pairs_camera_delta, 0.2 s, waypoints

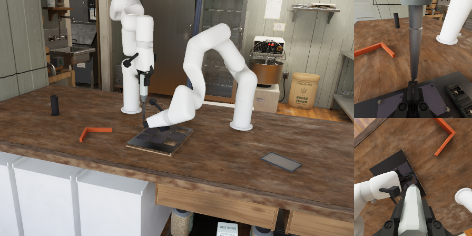R -153 -177 1387, -5 94 34, -65 -29 70, 34. L -142 28 1442, -72 21 67, 62 -25 74, 2. Camera 604, 5 -94 -35

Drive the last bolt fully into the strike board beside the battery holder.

R: position x=+0 y=+3 z=-1 rotation rx=-0.2 ry=+0.1 rz=+0.0 grip=-34 | L: position x=+0 y=+0 z=+0 grip=-2
